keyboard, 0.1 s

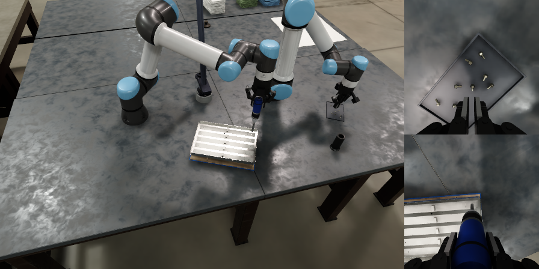R 258 827 939, -1 100 -1, 96 1 -28, 38. L 767 1023 1151, -1 100 2, -92 0 -40, 7. Camera 1076, 0 74 67, 100 0 0

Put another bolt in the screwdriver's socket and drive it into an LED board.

R> f3 s2 x37 L> a1 f5 e1
